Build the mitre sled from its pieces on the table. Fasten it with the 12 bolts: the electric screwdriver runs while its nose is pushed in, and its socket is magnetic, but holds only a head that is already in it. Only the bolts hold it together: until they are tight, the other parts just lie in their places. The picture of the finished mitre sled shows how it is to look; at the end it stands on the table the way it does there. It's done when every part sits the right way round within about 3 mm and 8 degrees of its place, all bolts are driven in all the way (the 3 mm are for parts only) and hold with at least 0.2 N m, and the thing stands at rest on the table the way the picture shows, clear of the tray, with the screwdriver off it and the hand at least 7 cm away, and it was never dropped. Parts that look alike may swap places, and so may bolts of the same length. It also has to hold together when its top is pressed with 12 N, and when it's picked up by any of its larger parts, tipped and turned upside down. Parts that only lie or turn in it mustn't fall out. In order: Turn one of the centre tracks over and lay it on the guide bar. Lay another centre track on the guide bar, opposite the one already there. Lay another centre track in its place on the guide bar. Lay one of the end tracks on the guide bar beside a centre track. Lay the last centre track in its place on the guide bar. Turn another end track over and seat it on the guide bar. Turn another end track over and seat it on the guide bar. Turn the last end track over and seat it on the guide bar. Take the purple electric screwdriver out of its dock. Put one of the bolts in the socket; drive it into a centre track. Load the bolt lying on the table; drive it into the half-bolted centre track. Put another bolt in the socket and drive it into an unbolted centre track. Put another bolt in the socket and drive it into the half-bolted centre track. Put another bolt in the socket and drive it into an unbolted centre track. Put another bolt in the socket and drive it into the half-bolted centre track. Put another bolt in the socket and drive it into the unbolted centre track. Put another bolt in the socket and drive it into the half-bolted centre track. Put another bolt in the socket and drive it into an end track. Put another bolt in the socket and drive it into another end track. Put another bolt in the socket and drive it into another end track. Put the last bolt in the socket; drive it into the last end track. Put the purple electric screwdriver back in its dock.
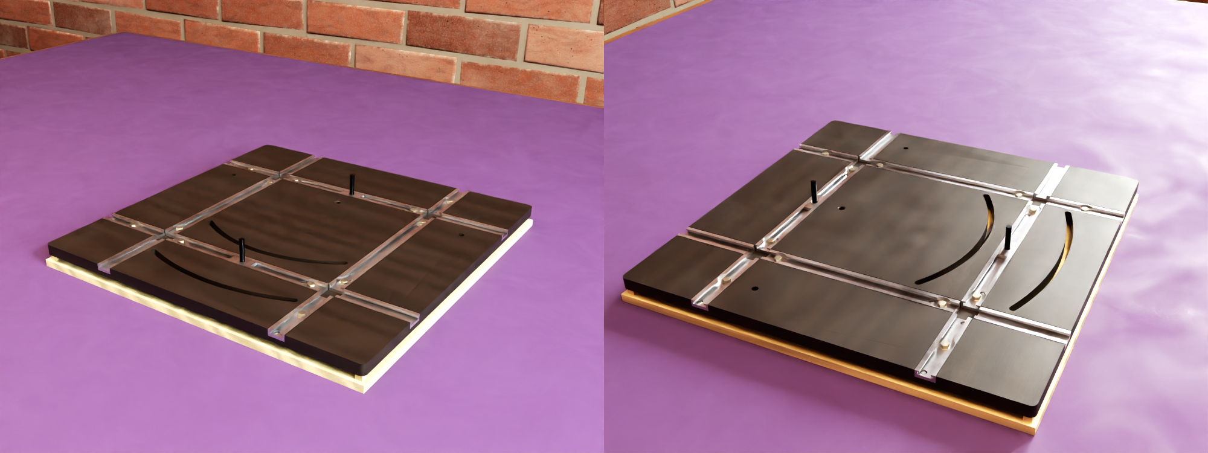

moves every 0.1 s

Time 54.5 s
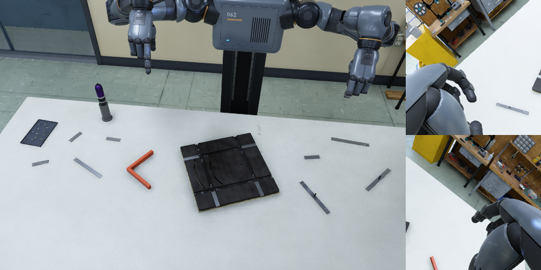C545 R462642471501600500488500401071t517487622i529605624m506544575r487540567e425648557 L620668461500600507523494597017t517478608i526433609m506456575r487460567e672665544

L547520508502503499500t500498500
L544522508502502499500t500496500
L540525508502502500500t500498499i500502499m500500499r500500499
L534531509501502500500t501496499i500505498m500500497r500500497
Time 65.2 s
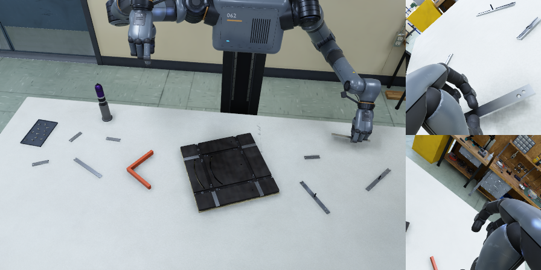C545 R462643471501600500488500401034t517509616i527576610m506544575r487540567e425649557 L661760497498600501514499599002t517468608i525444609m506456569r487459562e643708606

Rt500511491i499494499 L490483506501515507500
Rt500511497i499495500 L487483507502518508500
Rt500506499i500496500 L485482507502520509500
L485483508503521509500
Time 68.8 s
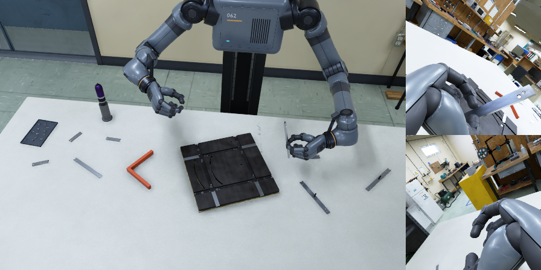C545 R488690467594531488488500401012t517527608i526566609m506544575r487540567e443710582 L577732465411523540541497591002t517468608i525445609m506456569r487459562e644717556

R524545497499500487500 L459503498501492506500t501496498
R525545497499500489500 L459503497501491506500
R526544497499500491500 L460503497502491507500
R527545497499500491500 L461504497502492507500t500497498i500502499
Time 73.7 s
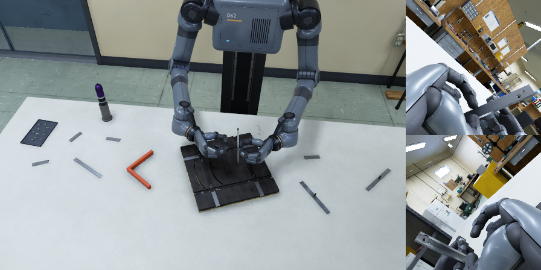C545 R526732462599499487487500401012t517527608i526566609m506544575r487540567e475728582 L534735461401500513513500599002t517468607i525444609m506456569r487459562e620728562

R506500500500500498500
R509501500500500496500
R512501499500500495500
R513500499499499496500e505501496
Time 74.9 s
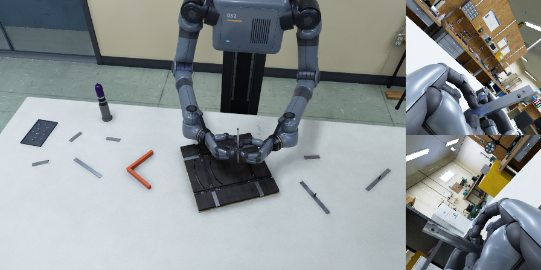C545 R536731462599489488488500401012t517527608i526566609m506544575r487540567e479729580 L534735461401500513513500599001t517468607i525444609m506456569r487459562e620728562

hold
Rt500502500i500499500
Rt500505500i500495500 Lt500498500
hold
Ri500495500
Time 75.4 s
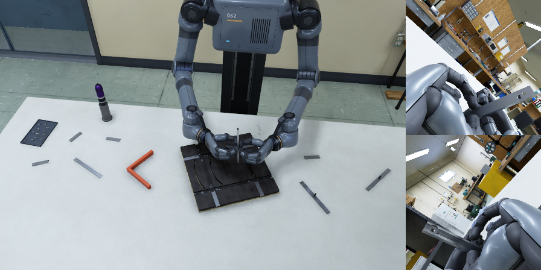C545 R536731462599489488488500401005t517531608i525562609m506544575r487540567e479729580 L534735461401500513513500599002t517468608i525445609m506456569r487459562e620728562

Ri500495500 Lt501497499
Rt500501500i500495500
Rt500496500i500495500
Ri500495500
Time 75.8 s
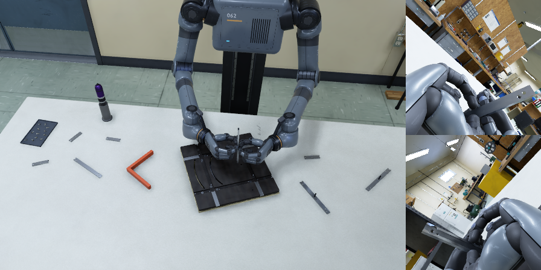C545 R536731462599489488488500401004t517530608i525557609m506544575r487540567e479729580 L534735461401500513513500599002t517468608i525445609m506456569r487459562e620728562

Rt500501499i500499499
Rt500504499i500499499m500500498r500500498
Rm500500497r500500497
R500500500i500498499
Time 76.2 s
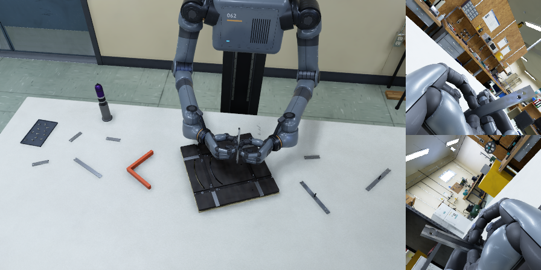C545 R536731462599489488488500401002t517531607i525556609m506544573r487540565e479729580 L534735461401500513513500599001t517468608i525445609m506456569r487459562e620728562

Rt500502500m500500497r500500497
Rt500502500i500497499m500500497
Rr500501498
hold
Rm500500499r500501499
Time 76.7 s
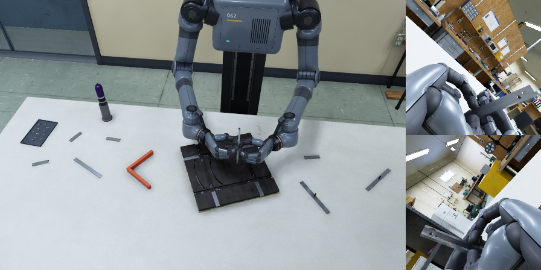C545 R535731461599489488488500401002t517532608i525556609m506544569r487541562e479729580 L534735461401500513513500599001t517468608i525445609m506456569r487459562e620728562

R500501501
hold
R500501501
hold
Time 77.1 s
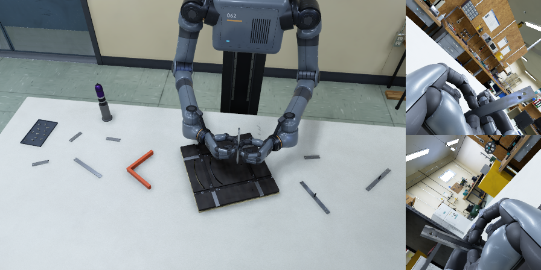C545 R535732462599489488488500401002t517532608i525556610m506544569r487541561e479729580 L534735461401500513513500599001t517469608i525445609m506456569r487459562e620728562

hold
Li500501499
hold
Lt501498499
Lt500499500i500501500
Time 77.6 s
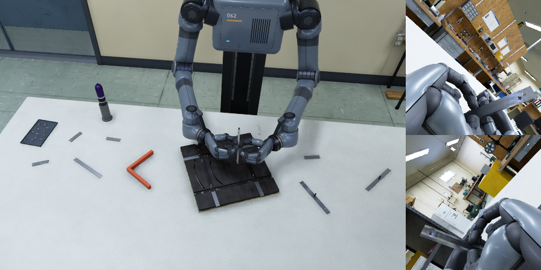C545 R535732462599489488488500401002t517532608i525556610m506544569r487541561e479729580 L534735461401500513513500599001t517469608i525445609m506456569r487459562e620728562

Ri500497498 Lt500501500i500499500
Lt500502500i500498500
Lt500503500i500497500
Rt501502499 Lt500503500i500497500
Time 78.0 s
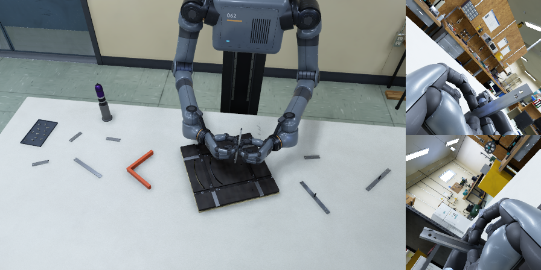C545 R535732462599490488488501401002t517532608i525556609m506544569r487541561e479729580 L534735461401500513513500599004t517470608i525444609m506456569r487459562e620728562

Lt500507500i501491500m500500502r500500501
Li501491500m500500504r500501503
Lt501502499m500500505r500501504
Lt501498499
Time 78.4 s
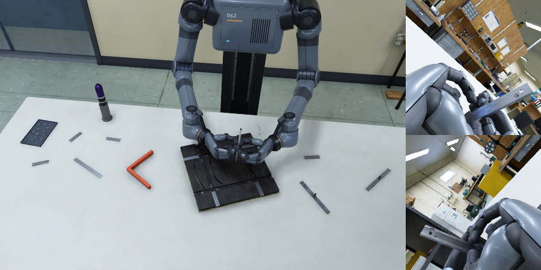C545 R535732462599490488488501401002t517532608i525556609m506544569r487541561e479729580 L534735461401500513513500599015t517476608i526435609m506456572r487460564e620728562

L501500500t501497500m500500502r500500502
L505500500m500500501
L509500500m500500501r500500501
R500500500 L513500499
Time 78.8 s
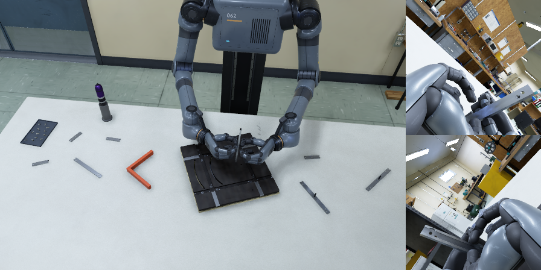C545 R535732462599489488488500401002t517532608i525556609m506544569r487541561e479729580 L536735461401500513513500599012t517474608i526434609m506456574r487460566e621728562

L515500498
L513500498
L509500499
hold
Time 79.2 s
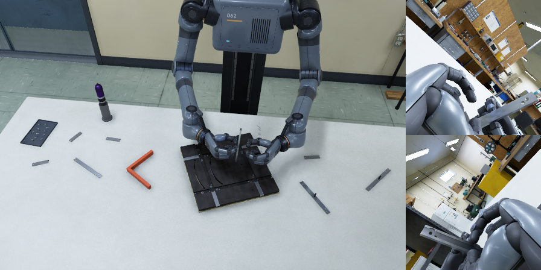C545 R535732462599489488488500401002t517532608i525556609m506544569r487541561e479729580 L542735460401500513513500599012t518473608i526434609m506456575r487460567e623728563

hold
hold
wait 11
Rt500503499
hold
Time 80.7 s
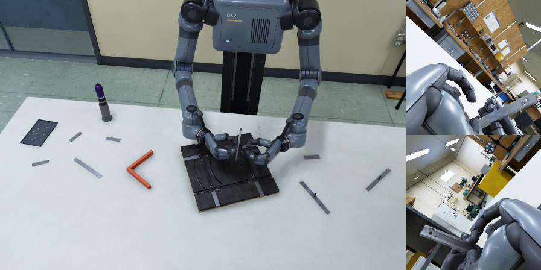C545 R535732462599489488488500401002t517532608i525556609m506544569r487541561e479729580 L542735460401500513513500599012t518473608i526434609m506456575r487460567e623728563

hold
hold
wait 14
Rt501503499
R498500500 L502500499
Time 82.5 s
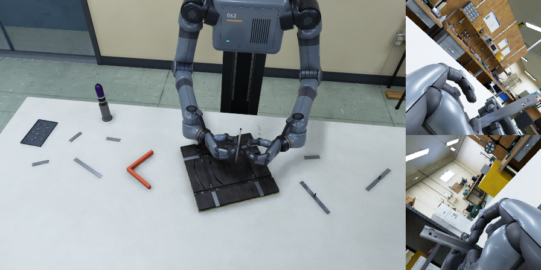C545 R535732462599489488488500401002t517532608i525556609m506544569r487541561e479729580 L542735460401500513513500599012t518473608i526434609m506456575r487460567e623728563

R495500501 L504500499
R493501501500500501500 L507500499500500499500
R491502501 L510500498500501498500
R490502501501500502500 L514496496499502494500
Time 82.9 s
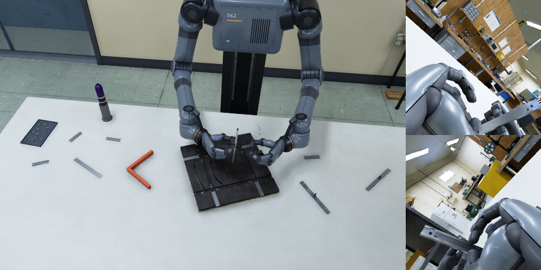C545 R532732462599491488488501401002t517532608i525556609m506544569r487541561e478728581 L545735459401502514514499599012t518473608i526434609m506456575r487460567e624727562

R490502502501499504500 L516492493498504489500
R493501502500499506500 L516485490497506483500
R495502502500499508500 L514480487496508479500
R497502502501499510500 L512476486495509476500
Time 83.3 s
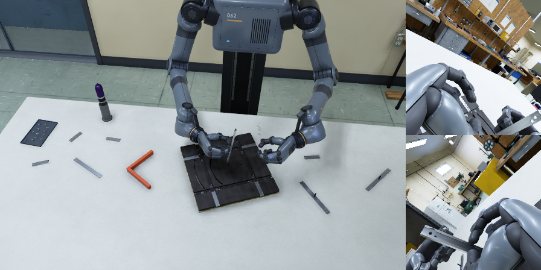C545 R529734463599501489489500401002t517532608i525556609m506544569r487541561e473727581 L552729455407530523524500597012t518473608i526434609m506456575r487460567e636721553

R498501502501498511500 L511474485494509474500
R498501503501498511500 L511473485492509473500
R498501503501498510500 L511474486491509474500
R499500502501498510500 L512473487490507474500
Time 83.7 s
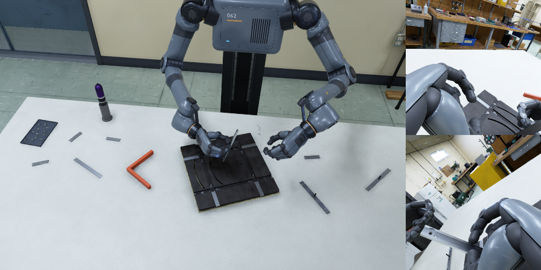C545 R528735464598517493492501400002t517532608i525556609m506544569r487541561e467725581 L558719448430566527536500593012t518473608i526434609m506456575r487460567e645709537

R499501502501499511500 L512474488490505473500
R499501503501499511500 L511474489489504473500
R499501503501498511500 L510474489488503473500
R499500502500498511500 L510474488488503473500
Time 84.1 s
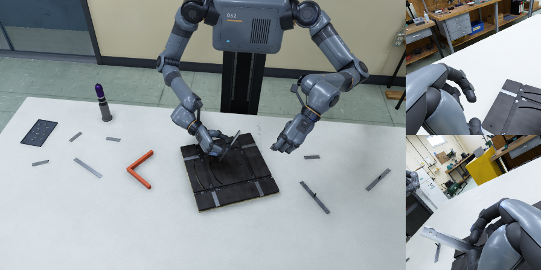C545 R528736465594534495495501400002t517532608i525556609m506544569r487541561e463723580 L565708443465592516541500591012t518473608i526434609m506456575r487460567e648696524

R499500502500498510500 L510475488489502474500
R499501503500498511500 L508479489490501478500
R499502503501498511500 L506484491492501483500
R500501503501499511500 L504489494494501487500
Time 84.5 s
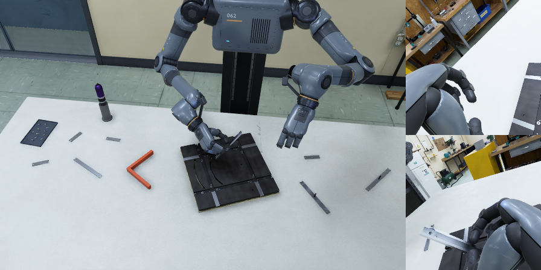C545 R527737467587549498497501400001t517532608i525556609m506544569r487541561e461722579 L569700438495600503543499590012t518473608i526434609m506456575r487460567e647685515

R501501502500499511500 L502493497496501492500
R501501502500498510500 L501497499
R500501502500498510500 L500500500500500499500
R499502502500498511500 L500500500
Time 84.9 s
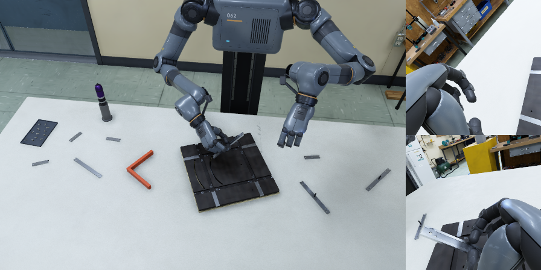C545 R527738468578562500499501400001t517532608i525556609m506544569r487541561e460721577 L570699437500600501543499590012t518473608i526434609m506456575r487460567e646683513

R499501502500498511500
R500501503500498511500
R501501503500498511500i500498499
R500501503500498511500
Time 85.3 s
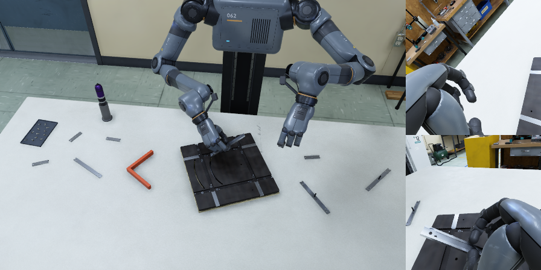C545 R526739469565576503502501400001t517532608i525556609m506544569r487541561e458720574 L570699437500600501543499590012t518473608i526434609m506456575r487460567e646683513

R500502503500498510500
R500502503500498510500
R500501503499499511500
R500502503499499511500
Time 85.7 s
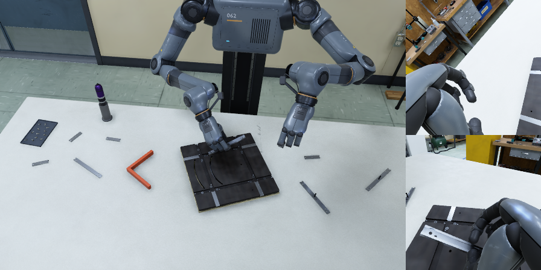C545 R526741470553584503504501400001t517532608i525556609m506544569r487541561e458720572 L570699437500600501543499590012t518473608i526434609m506456575r487460567e646683513

R500503503500498511500
R500504504500498511500
R499505505499498511500
R498506507499498510500
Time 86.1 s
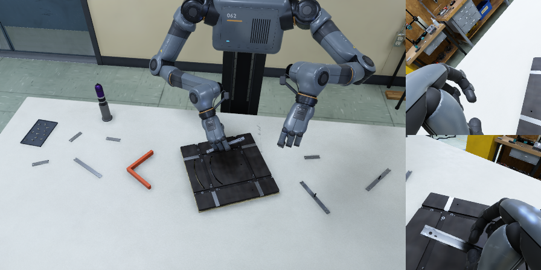C545 R525743472539592504507501400001t517532608i525556609m506544569r487541561e457719569 L570699437500600501543499590012t518473608i526434609m506456575r487460567e646683513

R498508508499499510500
R497509509499499511500
R496510510500499511500
R496511511500499510500
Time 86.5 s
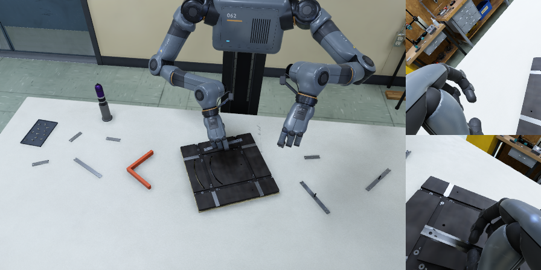C545 R523747476523597503508502400001t517532608i525556609m506544569r487541561e457719570 L570699437500600501543499590012t518473608i526434609m506456575r487460567e646683513

R497511510499499509500
R498513508499499508500
R499515506500499506500
R499514504500499504500
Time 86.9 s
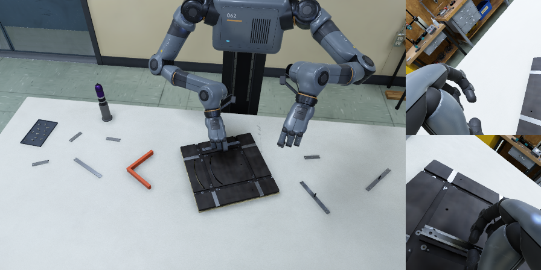C545 R521753480513599503509502400001t517532608i525556609m506544569r487541561e456719572 L570699437500600501543499590012t518473608i526434609m506456575r487460567e646683513

R499512502
R499509501
R499506500
R500503500
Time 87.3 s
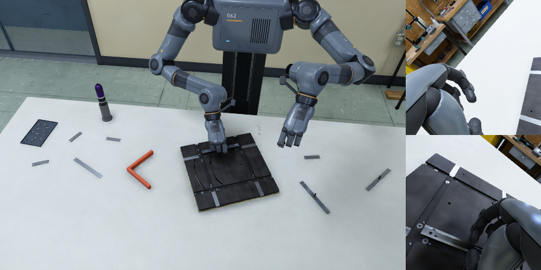C545 R521757480512599503509502400001t517532608i525556609m506544569r487541561e457719573 L570699437500600501543499590012t518473608i526434609m506456575r487460567e646683513

hold
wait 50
R500501500
R500503501
R500504502
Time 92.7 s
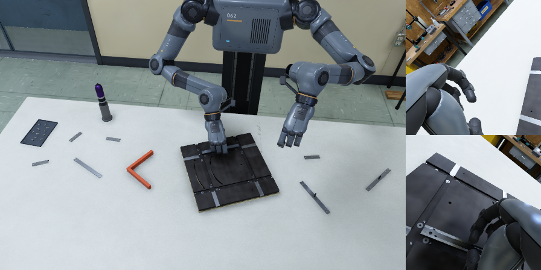C545 R521758480512599503509502400001t517532608i525556609m506544569r487541561e457719573 L570699437500600501543499590012t518473608i526434609m506456575r487460567e646683513

R500505502500501500500
R500505501
R501505501
R501505500
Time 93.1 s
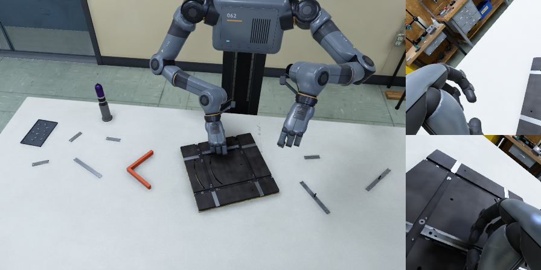C545 R521760481512599503509502400001t517532608i525556609m506544569r487541561e457720574 L570699437500600501543499590012t518473608i526434609m506456575r487460567e646683513

R500505500
R499505500
R499506500
R500505500
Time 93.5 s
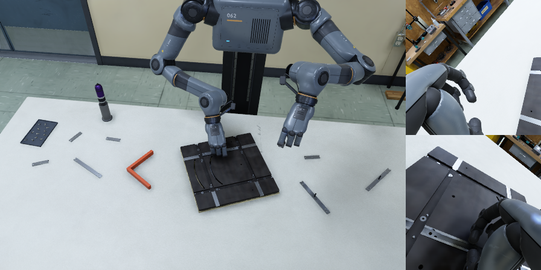C545 R521762480512599503509502400001t517532608i525556609m506544569r487541561e458720575 L570699437500600501543499590012t518473608i526434609m506456575r487460567e646683513

R500503500
R500500500
hold
hold
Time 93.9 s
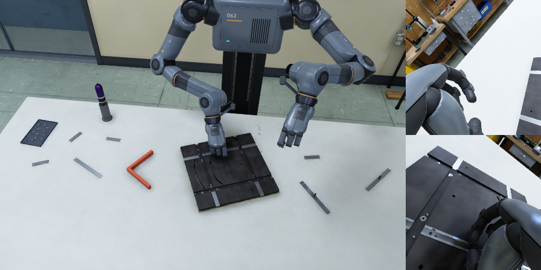C545 R521762480512599503509502400001t517532608i525556609m506544569r487541561e458720575 L570699437500600501543499590012t518473608i526434609m506456575r487460567e646683513

hold
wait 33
R501500500
hold
Rt500502499i500499500
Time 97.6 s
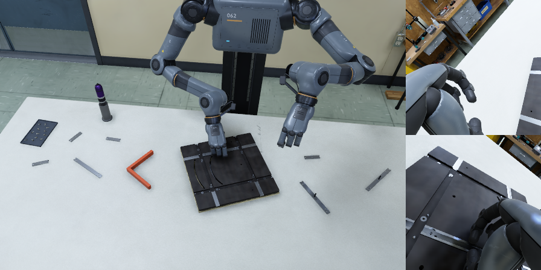C545 R521762480512599503509502400001t517532608i525556609m506544569r487541561e458720574 L570699437500600501543499590012t518473608i526434609m506456575r487460567e646683513

Rt500501500
Rt500499500i500501500
Rt500498500i500502500
Rt500497500i500503500
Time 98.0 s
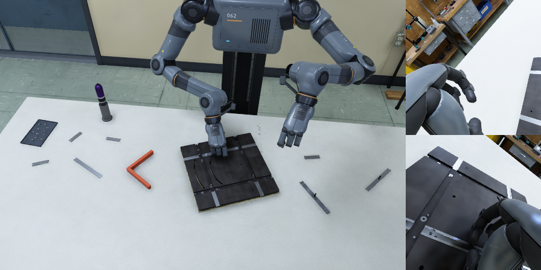C545 R521762480512599503509502400003t517531608i525557609m506544569r487541561e458720574 L570699437500600501543499590012t518473608i526434609m506456575r487460567e646683513

Rt500496500i500504500
Rt500495500i501508500m500500502r500500501
Ri501509500m500500504r500499503
Rt500499500i500505500m500500505r500499504
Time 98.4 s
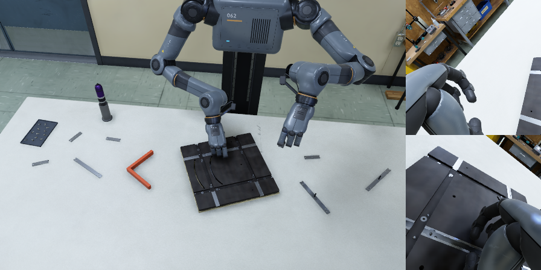C545 R521762480512599503509502400011t517527608i525564609m506544571r487541562e458720574 L570699437500600501543499590012t518473608i526434609m506456575r487460567e646683513

Rt500501500r500499504
Rt500501500m500500503
Rt500502499i500498499m500500501r500500501
Ri500497499m500500498r500500498
